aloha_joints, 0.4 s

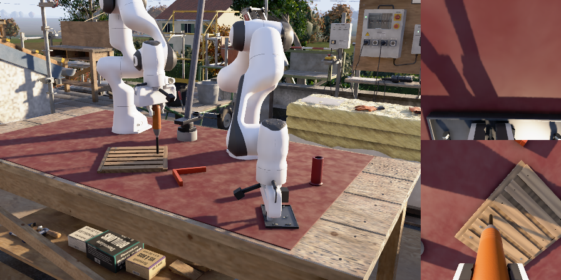R joints 35 2 25 138 0 38 -21, 312 72 964, 0 4 -100, 99 -17 -1, 34. L joints -38 41 2 111 -3 29 -90, 560 715 775, 0 0 -100, -84 -55 0, 10. Camera 1625 1195 1341, -80 -52 -28, -55 84 1
[-0.657, 0.711, 0.038, 1.931, -0.057, 0.504, -1.569, 0.13, 0.609, 0.036, 0.429, 2.407, 0.008, 0.662, -0.368, 0.43]

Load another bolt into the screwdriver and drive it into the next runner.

[-0.656, 0.711, 0.038, 1.931, -0.057, 0.504, -1.569, 0.13, 0.610, 0.041, 0.429, 2.417, 0.001, 0.637, -0.362, 0.31]
